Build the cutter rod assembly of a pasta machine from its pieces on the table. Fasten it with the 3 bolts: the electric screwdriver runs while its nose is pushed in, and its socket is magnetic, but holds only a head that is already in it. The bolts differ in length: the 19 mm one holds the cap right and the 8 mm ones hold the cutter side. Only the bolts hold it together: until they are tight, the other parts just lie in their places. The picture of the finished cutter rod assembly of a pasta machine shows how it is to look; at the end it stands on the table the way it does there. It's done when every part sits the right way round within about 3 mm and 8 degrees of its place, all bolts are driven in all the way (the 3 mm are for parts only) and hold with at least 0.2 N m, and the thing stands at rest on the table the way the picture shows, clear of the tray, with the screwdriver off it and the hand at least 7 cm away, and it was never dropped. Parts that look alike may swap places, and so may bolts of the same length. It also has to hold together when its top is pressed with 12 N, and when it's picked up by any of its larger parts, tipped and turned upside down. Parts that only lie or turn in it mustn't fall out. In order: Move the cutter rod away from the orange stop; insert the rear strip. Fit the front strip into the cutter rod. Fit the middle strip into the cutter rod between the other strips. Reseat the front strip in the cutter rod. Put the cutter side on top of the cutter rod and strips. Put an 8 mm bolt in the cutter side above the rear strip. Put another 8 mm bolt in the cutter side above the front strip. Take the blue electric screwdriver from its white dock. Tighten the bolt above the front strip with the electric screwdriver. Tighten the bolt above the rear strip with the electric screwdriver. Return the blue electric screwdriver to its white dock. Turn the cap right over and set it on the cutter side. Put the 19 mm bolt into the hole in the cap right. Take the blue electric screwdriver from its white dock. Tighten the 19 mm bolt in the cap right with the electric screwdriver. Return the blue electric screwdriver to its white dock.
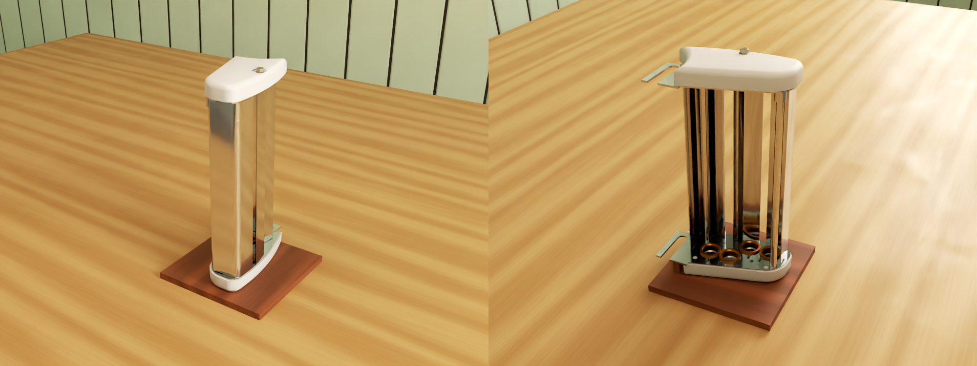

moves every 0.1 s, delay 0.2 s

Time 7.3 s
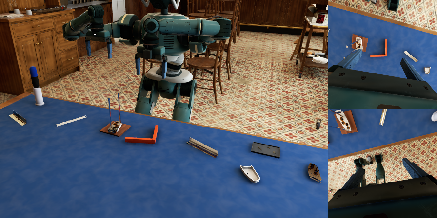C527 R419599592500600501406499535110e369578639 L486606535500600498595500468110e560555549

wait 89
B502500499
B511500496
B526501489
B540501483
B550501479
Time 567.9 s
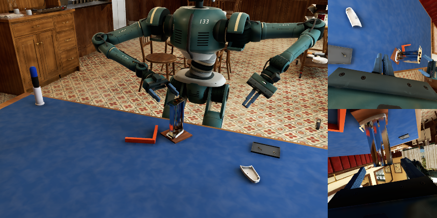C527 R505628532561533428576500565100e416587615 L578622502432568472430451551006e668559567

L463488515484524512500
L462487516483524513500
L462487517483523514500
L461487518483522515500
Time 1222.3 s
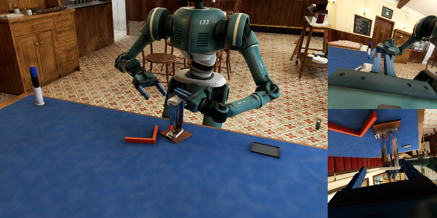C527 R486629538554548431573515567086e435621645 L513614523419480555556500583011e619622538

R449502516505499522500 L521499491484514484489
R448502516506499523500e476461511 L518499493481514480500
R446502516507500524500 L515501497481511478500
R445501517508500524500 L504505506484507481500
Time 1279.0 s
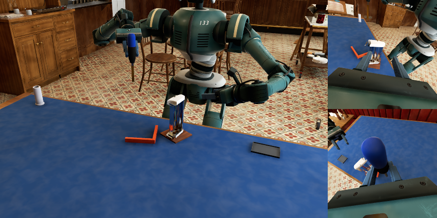C527 R462583540514564425402500481034e412581636 L544608498439535571575498566067e622597519

R447503520500526500500
R447503520500526500500
R447503520500526500500
R446503521500527501500
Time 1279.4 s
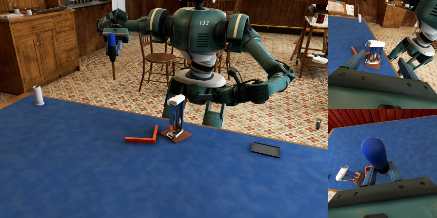C527 R439584548485564425402500519034e414570655 L544608498439535571575498566100e622597519

R446503522500527501500
R447502523500528500500
R447502523500528500500
R447503523500527500500
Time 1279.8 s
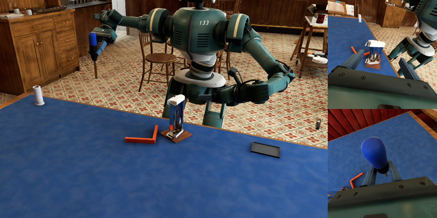C527 R416586557457564436417500556034e418561664 L544608498439535571575498566100e622597519

R448504524500526500500
R449504524500527500500
R450504524500526500500
R450504523500525500500
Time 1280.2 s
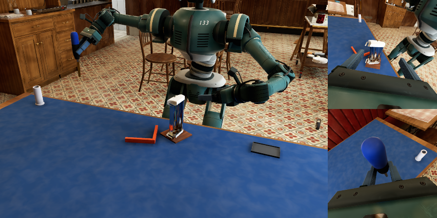C527 R392587566436564458446501584034e418561664 L544608498439535571575498566100e622597519

R451503524500525500500
R452503524500524500500
R453503523501523500500e494515484
R453503523501523500500
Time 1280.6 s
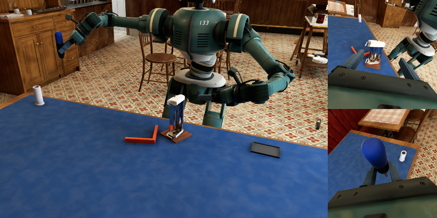C527 R371589576425564484480501598034e416566660 L544608498439535571575498566100e622597519

R453503522500522501500
R453503522500520501500
R452503522500518500500
R453504522500517500500
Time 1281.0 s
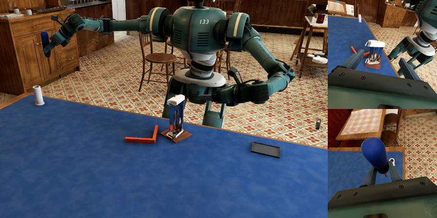C527 R349591586424564510513501599034e414574651 L544608498439535571575498566100e622597520

R455509520500516501500e496510473
R460518518500514501500 Le501500500
R471527513500510501500e500510480
R486536507500505500500
